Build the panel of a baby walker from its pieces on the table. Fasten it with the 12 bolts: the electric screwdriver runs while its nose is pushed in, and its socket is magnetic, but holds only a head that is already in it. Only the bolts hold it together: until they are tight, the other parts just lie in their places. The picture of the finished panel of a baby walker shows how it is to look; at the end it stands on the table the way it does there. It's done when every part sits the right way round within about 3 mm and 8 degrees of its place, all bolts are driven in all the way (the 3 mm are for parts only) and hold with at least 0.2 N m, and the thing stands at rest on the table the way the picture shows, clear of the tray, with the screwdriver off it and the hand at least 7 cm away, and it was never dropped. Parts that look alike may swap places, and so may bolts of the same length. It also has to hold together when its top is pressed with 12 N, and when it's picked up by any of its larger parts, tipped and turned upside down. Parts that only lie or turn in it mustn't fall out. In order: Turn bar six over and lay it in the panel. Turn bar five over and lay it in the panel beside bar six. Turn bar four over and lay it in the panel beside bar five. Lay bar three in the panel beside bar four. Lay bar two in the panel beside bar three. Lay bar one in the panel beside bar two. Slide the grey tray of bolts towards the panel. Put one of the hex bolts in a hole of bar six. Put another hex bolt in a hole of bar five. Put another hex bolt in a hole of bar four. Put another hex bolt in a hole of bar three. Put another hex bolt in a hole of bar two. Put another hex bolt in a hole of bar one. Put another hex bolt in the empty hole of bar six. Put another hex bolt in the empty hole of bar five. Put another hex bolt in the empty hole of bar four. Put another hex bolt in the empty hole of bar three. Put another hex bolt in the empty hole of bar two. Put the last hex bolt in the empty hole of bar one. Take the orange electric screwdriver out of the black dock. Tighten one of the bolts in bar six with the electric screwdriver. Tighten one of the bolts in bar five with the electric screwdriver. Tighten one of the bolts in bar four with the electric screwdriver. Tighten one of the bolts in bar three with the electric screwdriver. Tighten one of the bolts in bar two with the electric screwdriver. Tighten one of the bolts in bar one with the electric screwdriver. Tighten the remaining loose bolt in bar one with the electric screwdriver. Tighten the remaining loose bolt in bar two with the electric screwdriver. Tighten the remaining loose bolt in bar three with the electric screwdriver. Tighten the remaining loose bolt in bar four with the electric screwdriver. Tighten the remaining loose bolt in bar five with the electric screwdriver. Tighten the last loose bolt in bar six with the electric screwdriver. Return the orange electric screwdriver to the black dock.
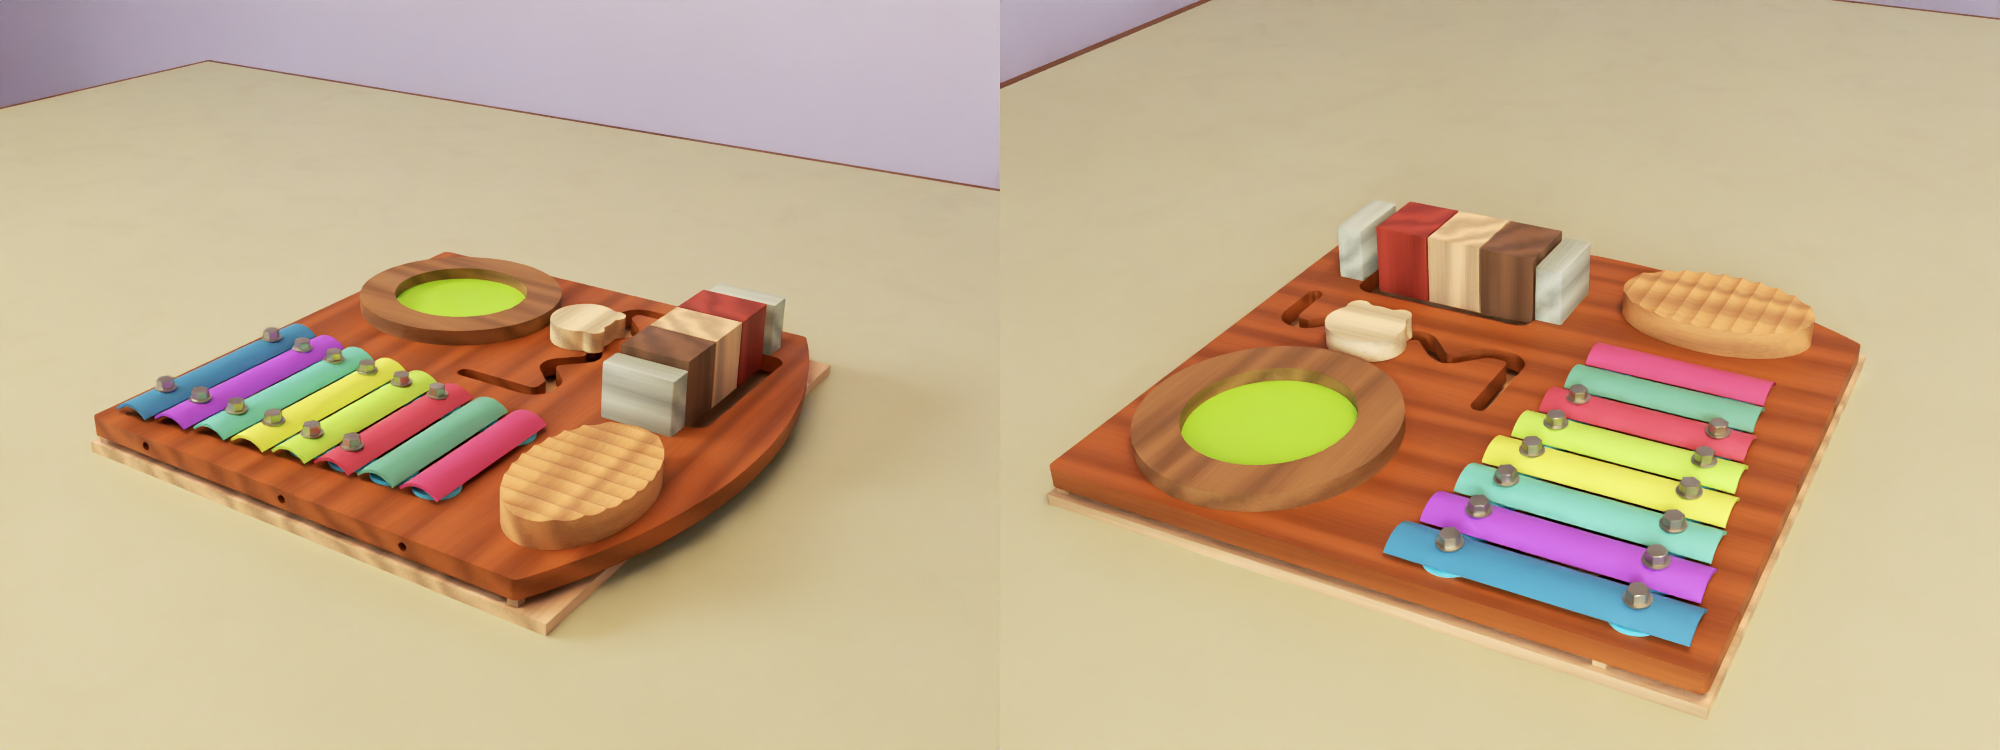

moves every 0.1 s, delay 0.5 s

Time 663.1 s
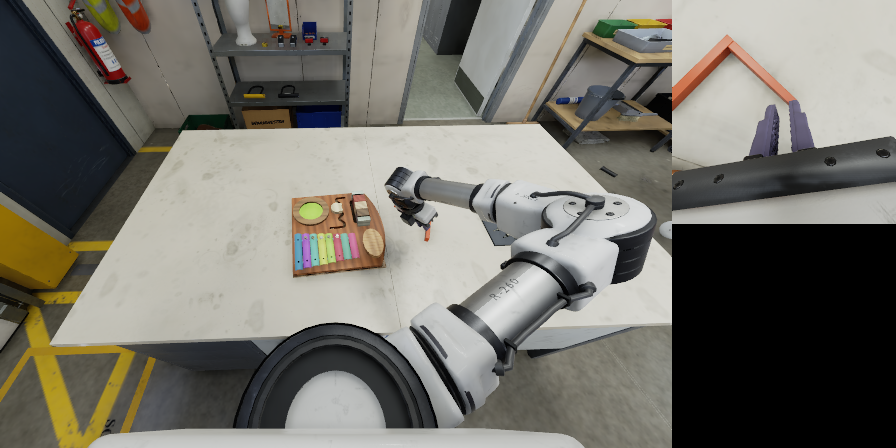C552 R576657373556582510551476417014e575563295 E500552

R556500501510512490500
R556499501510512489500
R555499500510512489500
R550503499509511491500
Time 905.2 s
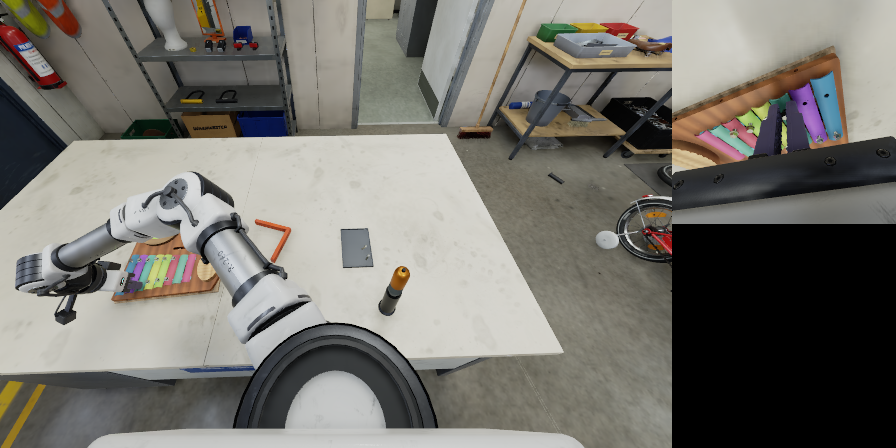C552 R358665327501595531400499506008e440577322 E500552

hold
hold
hold
hold
hold
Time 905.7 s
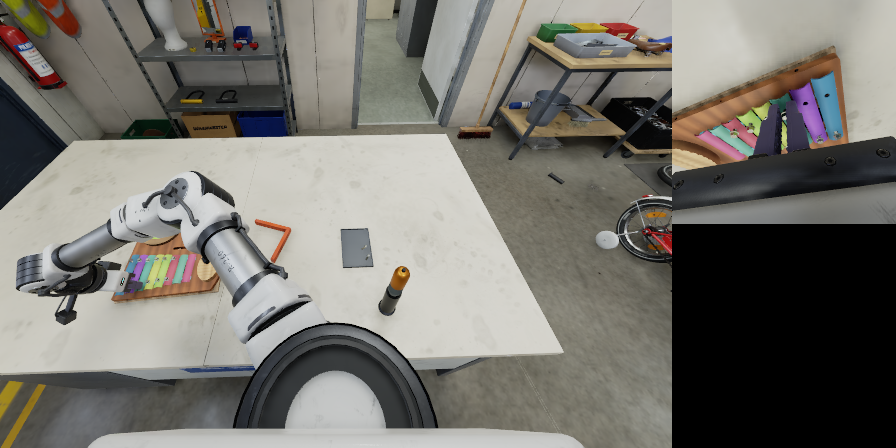C552 R358665327501595531400499506008e440577322 E500552

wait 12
R500500501
hold
R499500501
hold
R500500502
hold
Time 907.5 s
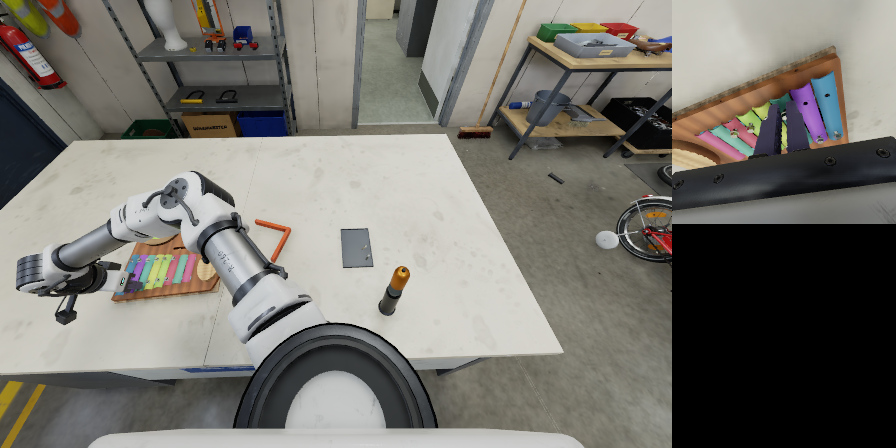C552 R358665327501595531400499506008e440577322 E500552

hold
R499501500
R499500499
hold
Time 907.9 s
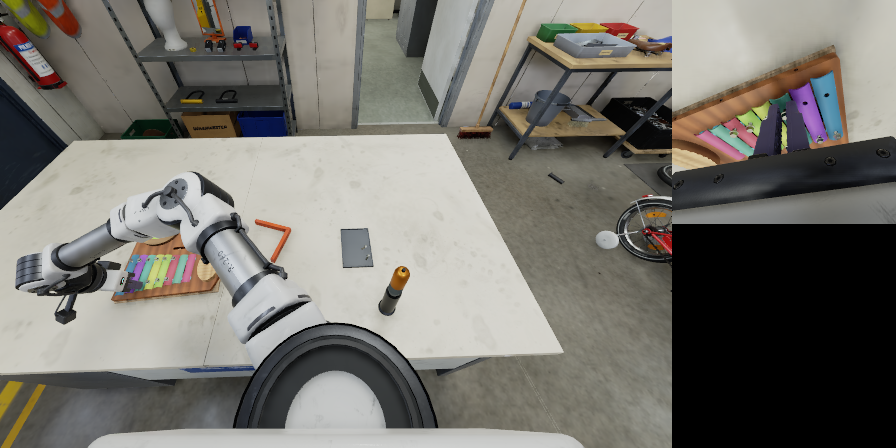C552 R358665327502595531400500506008e440577322 E500552

R500501499
R501501499
hold
hold
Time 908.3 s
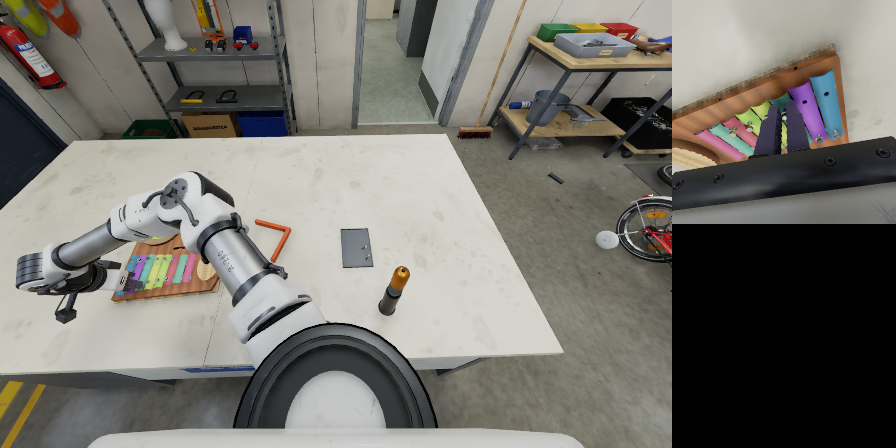C552 R358665328502595531400500506008e440577322 E500552

R501501501
hold
R500501501
hold
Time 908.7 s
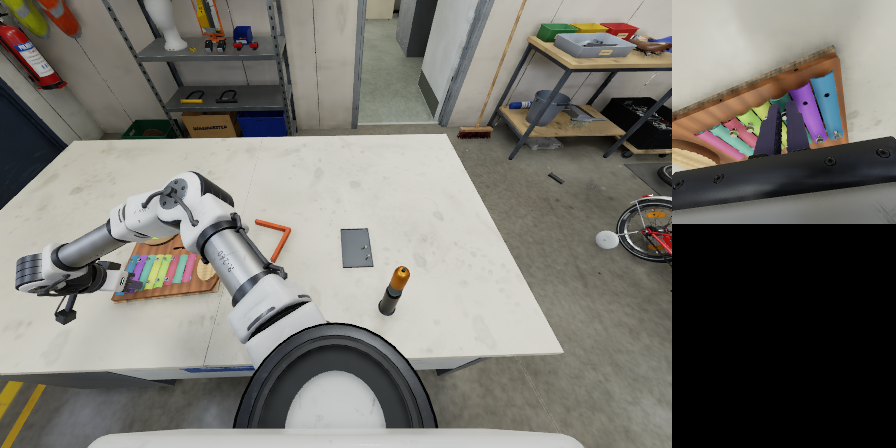C552 R358665327501595531400500506008e440577322 E500552

hold
R500502501
hold
hold
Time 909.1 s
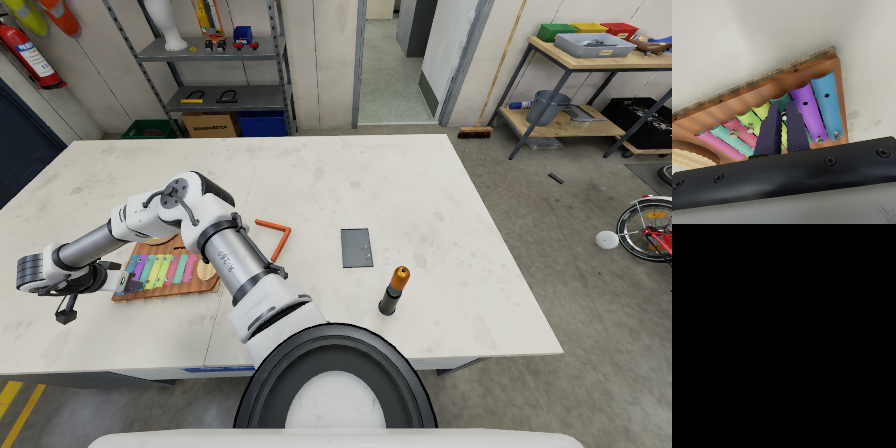C552 R358665327501595531400499506008e440577322 E500552

hold
hold
hold
hold
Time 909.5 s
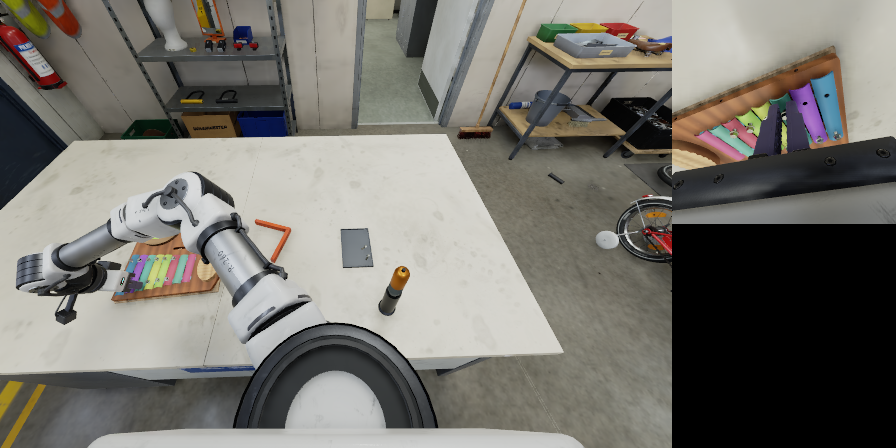C552 R358665327501595531400500506008e440577322 E500552

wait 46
R500501501
R500500501501500500506
hold
hold
hold
hold
hold
hold
R500495500
